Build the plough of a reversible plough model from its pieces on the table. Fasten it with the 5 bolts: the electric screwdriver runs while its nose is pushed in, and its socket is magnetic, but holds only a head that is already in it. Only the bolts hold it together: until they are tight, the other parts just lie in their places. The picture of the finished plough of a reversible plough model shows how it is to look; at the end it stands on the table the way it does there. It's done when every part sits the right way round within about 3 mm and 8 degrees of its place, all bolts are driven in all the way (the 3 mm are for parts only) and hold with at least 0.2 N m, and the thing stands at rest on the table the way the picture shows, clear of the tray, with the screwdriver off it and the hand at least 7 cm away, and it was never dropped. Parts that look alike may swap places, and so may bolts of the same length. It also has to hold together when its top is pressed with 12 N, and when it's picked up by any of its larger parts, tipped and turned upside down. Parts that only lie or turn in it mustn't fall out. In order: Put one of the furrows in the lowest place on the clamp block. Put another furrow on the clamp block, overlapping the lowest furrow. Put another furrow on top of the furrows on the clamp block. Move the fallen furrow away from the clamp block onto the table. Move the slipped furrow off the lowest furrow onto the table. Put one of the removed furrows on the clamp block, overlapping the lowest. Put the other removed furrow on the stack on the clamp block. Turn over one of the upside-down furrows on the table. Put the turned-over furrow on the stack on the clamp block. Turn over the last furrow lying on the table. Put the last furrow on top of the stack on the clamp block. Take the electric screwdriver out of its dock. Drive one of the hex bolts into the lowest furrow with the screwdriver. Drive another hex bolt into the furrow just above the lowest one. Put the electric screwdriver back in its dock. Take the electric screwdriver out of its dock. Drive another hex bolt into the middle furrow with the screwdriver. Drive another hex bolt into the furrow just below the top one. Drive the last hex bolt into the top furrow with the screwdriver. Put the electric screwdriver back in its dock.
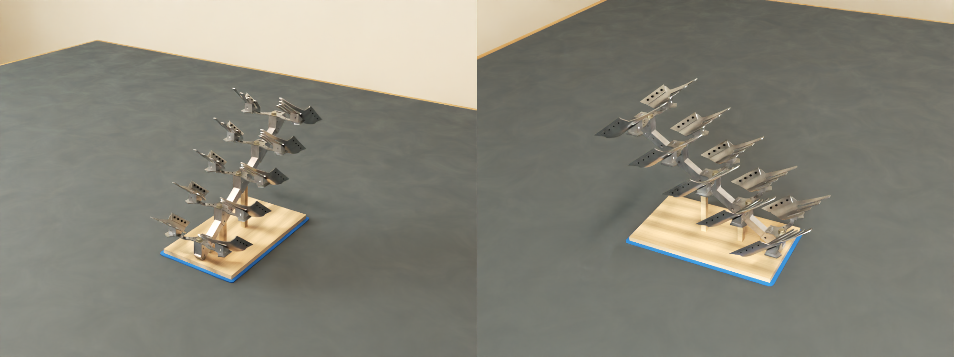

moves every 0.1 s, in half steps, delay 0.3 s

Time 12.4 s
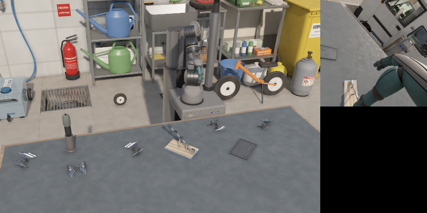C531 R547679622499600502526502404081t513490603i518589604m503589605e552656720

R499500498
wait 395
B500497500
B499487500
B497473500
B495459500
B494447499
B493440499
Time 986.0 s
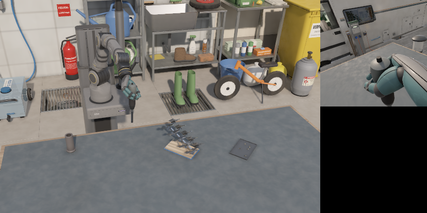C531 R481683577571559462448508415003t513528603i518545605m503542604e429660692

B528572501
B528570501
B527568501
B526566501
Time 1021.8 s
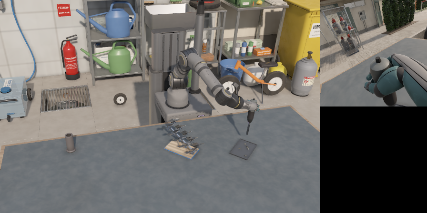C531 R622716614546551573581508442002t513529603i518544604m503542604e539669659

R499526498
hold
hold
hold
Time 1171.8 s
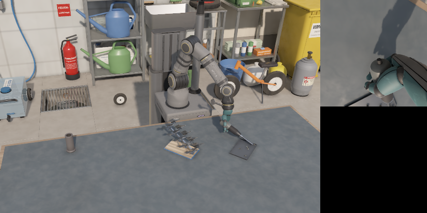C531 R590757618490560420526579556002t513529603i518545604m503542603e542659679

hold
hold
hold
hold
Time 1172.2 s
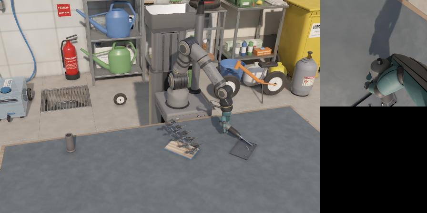C531 R589757616492569428536569563002t513529603i518545604m503542603e539660676

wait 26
R501498502
R502500506
R506500513499502498500
R510502522
R514502527
R515502531
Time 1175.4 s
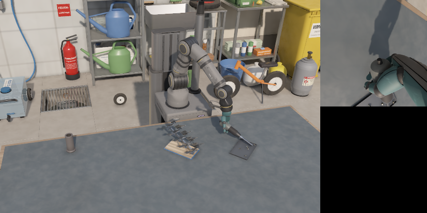C531 R590757616492569428536569563002t513529603i518545604m503542603e539660676

R514504529499502498500
R510508522
R508512514
R504512507
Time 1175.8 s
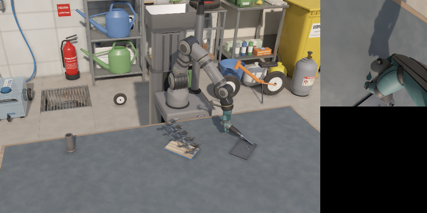C531 R592758620492569428537569562002t513529603i518545604m503542603e540659678

hold
R500504500
hold
hold
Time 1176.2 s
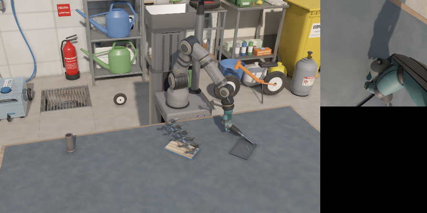C531 R593760623492569428538569562002t513529603i518545604m503542603e541659678

hold
hold
R498498501
hold
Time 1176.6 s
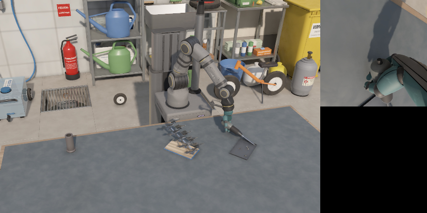C531 R593760623492569428538569562002t513529603i518545604m503542603e541660677

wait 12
R500498500
R500500500
R500502500
hold
hold
hold
hold
hold
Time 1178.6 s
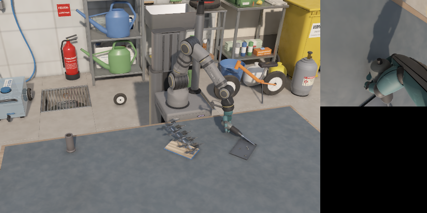C531 R593761623492569428538569562002t513529603i518545604m503542603e541660677

hold
hold
Rt500502500
hold
hold
Rt500503499
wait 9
R500500500
R500502500
hold
hold
hold
hold
hold
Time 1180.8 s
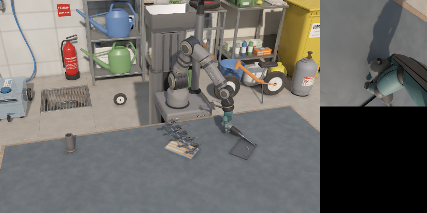C531 R593761623492569428538569561002t513529603i518544604m503542603e541660677

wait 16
R498498499
R498496499
hold
R499494498
R499496496
R501496496
R501498496
R503498495
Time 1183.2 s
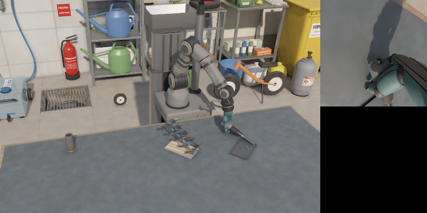C531 R593761623492569428538569562002t513529603i518544604m503542603e541660677

hold
R503498497
R498498501
hold
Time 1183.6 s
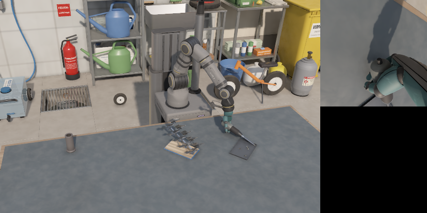C531 R593761622492569428538569562002t513529603i518544604m503542603e541660677

hold
hold
hold
hold
hold
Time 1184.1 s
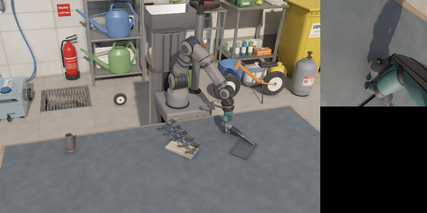C531 R593761623492569428538569562002t513529603i518544604m503542603e541660677

hold
R498498501
R497496503
R495494504
R493490504500498500500
R491486498495496504500
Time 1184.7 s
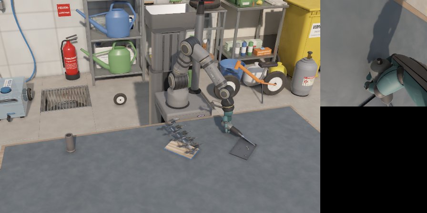C531 R593761623492569428538569562002t513529603i518544604m503542603e541660677

R492482492488494510500
R491480482480492516500
R493478473473490522500
R492480471472490520500
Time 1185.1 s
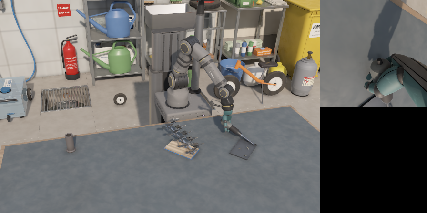C531 R592760623492568427537570561002t513529603i518544604m503542603e541659678

R495484474476492517500
R497490482484494511500
R498494492
R499496496
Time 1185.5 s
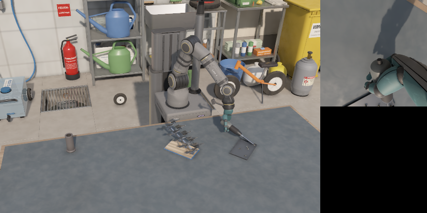C531 R591756619489557418525581553002t513529603i518544604m503542603e542659679

hold
hold
hold
hold
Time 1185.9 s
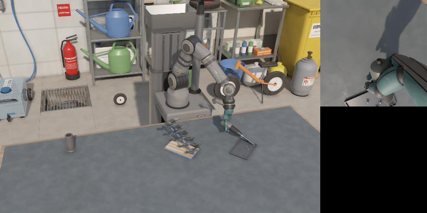C531 R591755617489552415521585549002t513529603i518544604m503542603e543659680

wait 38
Rt501503500
hold
hold
hold
hold
hold
hold
hold
hold
hold
hold
hold
hold
hold
R498498499
R496498495499496498500
R492498488499490498500
R488498478501482498500
R483498469502474499500
R481500462501470498500
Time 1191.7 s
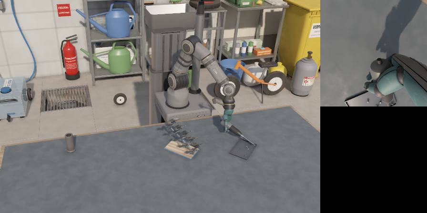C531 R591755617489552415521585549002t513528603i518544604m503542603e543659680

R482500459499470498500
R484500465499474498500
R489500474499482498500
R492498486
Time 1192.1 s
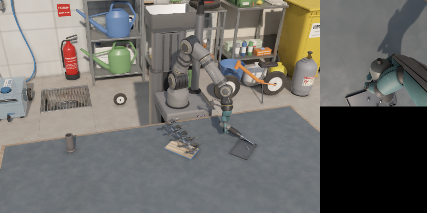C531 R589755613499552415515584552002t513528603i518544604m503542603e541659679

hold
R498498499500498500500
hold
hold
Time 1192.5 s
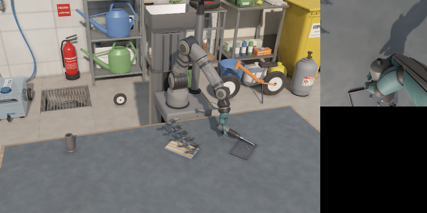C531 R588756608510552415510584553002t513528603i518544604m503542603e539659677

R500498500
hold
hold
hold
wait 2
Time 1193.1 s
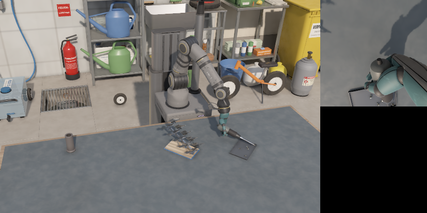C531 R588756608510552415509584553002t513528603i518544604m503542603e539659677

hold
hold
hold
hold
Rt500503499
hold
hold
hold
hold
hold
hold
hold
hold
hold
hold
hold
hold
hold
hold
hold
hold
Rt501503500
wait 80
R500498506
R499500513
R500502521
R501504527
R500508523
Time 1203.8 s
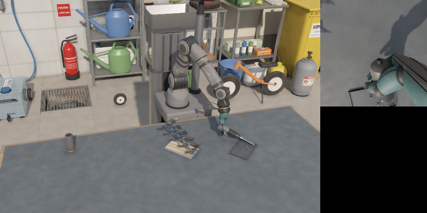C531 R588756608510552415509584553003t513528603i518544604m503542603e539659677

R500512516
R498514509502500499500
R499510504
hold
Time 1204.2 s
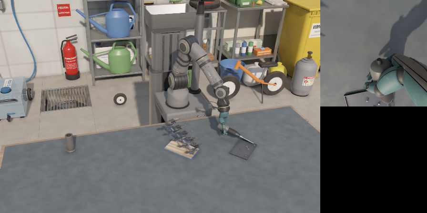C531 R588757612510552415509584553002t513528603i518544604m503542603e539659679

hold
hold
hold
hold
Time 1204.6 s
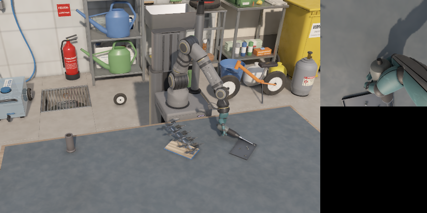C531 R588759613510553416509584553003t513528603i518544604m503542603e540659678

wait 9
R500500500
Rt500503499
R500502500
hold
hold
R498500501
hold
hold
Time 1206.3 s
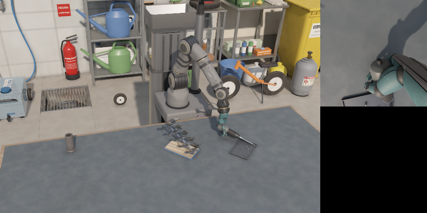C531 R588759613510553416509584553002t513529603i518544604m503542603e540659678

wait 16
Rt501503499
R499498498
R501498498
R503498495t501502500
R505500495
hold
hold
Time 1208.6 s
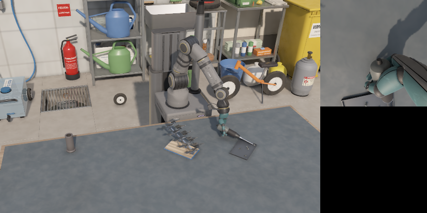C531 R588759613510553416509584553002t513529603i518544604m503542603e540659678

hold
Rt500503499
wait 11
R500498500
hold
R502498499
R503498497
R503498497
R503498497
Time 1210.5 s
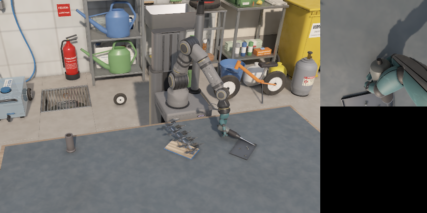C531 R589759612510553416509584553002t513529603i518544604m503542603e540660677

R503498497
R500498500
hold
Rt499502500
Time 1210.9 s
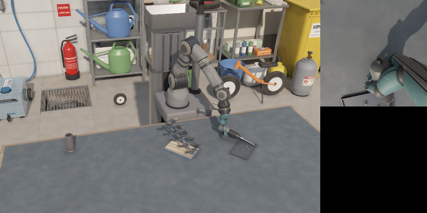C531 R589759612510553416509584554002t513529603i518544604m503542603e541660677

hold
hold
Rt500503499
hold
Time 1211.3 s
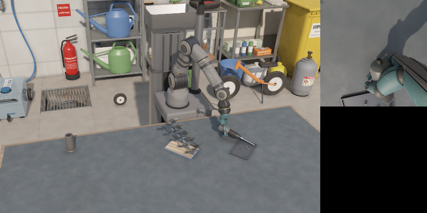C531 R589759612510553416509584553002t513529603i518544604m503542603e541660677

hold
hold
hold
hold
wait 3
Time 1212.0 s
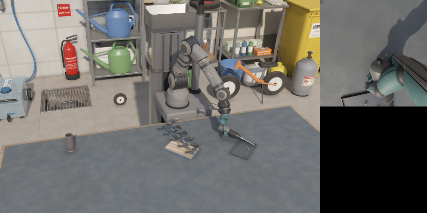C531 R589759612510553416509584553002t513529603i518544604m503542603e541660677

R498500499t500504500i499496499m501496498
R496498501
R492496502
R491492505t501505499
R490486501497500503500i500496499
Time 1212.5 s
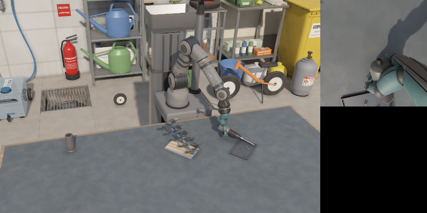C531 R589759612510553416509584553002t513529603i517544604m504542603e541660677

R493482496489496505500
R497476488478492510500
R499474482468490513500
R500474479466488513500
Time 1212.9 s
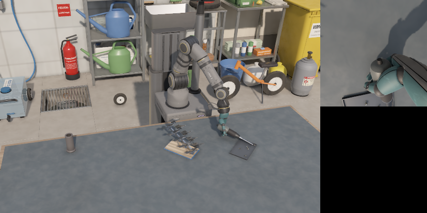C531 R588758612510552415508585553002t513529603i517545605m504542603e540659678

R500478479470488512500
R502482485477492508500
hold
R501494496494498502500
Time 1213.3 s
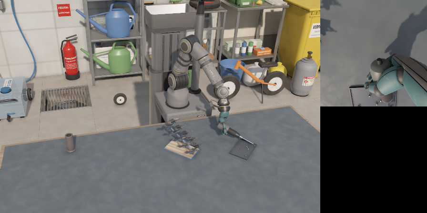C531 R588754609512539409499592539002t513529603i518545605m504542603e541659681

hold
hold
hold
hold
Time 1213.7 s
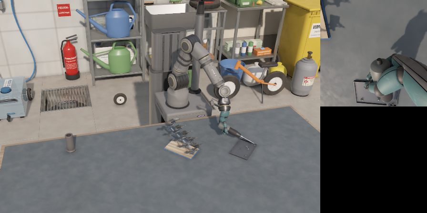C531 R588752607513532406495595532002t513529603i518545605m504542603e542659681

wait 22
Rt501504499
hold
hold
hold
Ri500495498
hold
hold
hold
hold
Ri499497499
hold
Rt502504499
hold
Rt501504499
hold
hold
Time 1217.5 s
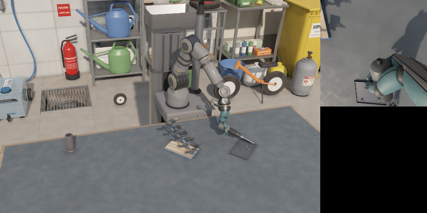C531 R588752607513532406495595532002t513529603i517544604m504542603e542659681

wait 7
Rt500504499
hold
hold
hold
hold
Ri500497499
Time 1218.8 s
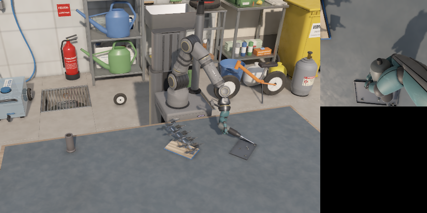C531 R588752607513532406495595532001t513529603i517544604m504542603e542659681

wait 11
R498502501499496498500
R494508502498490499500
R493514504498486499500
R493520504498486499500
R495520504498488499500
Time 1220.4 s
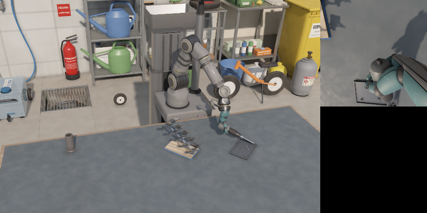C531 R588752607514532406495595532001t513529603i518544604m504542603e542659681

R496518501
R496512501500496500500
R498506501t501504499
hold
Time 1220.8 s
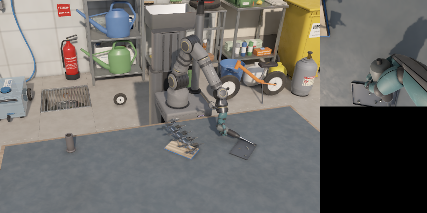C531 R588755608521530407493595529001t513529603i518544604m504542603e542659681

hold
hold
hold
hold
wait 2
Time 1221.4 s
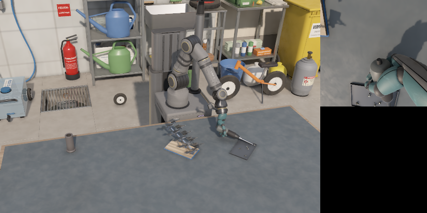C531 R587757608522530407493595529001t513530603i518544604m504542603e542659681

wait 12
R500500500
hold
hold
hold
hold
R498500501
hold
hold
hold
hold
